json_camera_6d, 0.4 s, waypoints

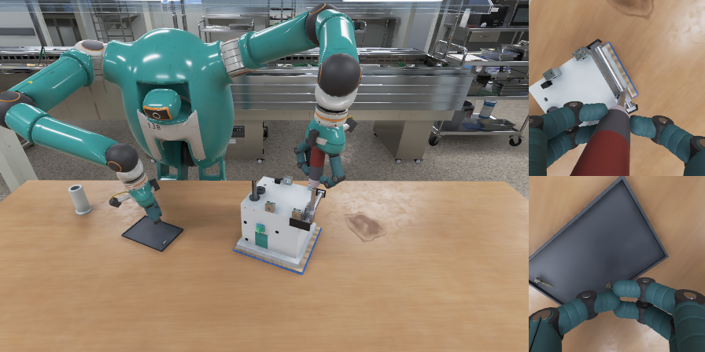R -320 125 871, 11 72 68, -53 -54 66, 0, tips 0 -6 129, 12 4 130, -12 4 130. L 117 6 655, -5 77 64, 54 56 -63, 21, tips 0 19 128, 12 -17 130, -12 -21 129. Base. Camera 607, 0 -84 -54
{"right": {"position": [-0.320, 0.125, 0.871], "rotation": [-0.843, 0.430, -0.323, -0.526, -0.540, 0.657], "gripper": 0.000, "thumb": [0.000, -0.006, 0.129], "index": [0.012, 0.004, 0.130], "middle": [-0.012, 0.004, 0.130]}, "left": {"position": [0.117, 0.006, 0.655], "rotation": [0.841, -0.308, 0.444, 0.538, 0.559, -0.631], "gripper": 0.021, "thumb": [0.000, 0.019, 0.128], "index": [0.012, -0.017, 0.130], "middle": [-0.012, -0.021, 0.129]}, "base": [0.000, 0.000, 0.000]}

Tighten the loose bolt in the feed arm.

{"right": {"position": [-0.319, 0.126, 0.871], "rotation": [-0.843, 0.430, -0.323, -0.526, -0.540, 0.657], "gripper": 0.000, "thumb": [0.000, -0.005, 0.128], "index": [0.012, 0.004, 0.130], "middle": [-0.012, 0.002, 0.129]}, "left": {"position": [0.117, 0.010, 0.658], "rotation": [0.841, -0.309, 0.444, 0.538, 0.562, -0.628], "gripper": 0.006, "thumb": [0.000, 0.008, 0.122], "index": [0.012, -0.006, 0.125], "middle": [-0.012, -0.010, 0.124]}, "base": [0.000, 0.000, 0.000]}
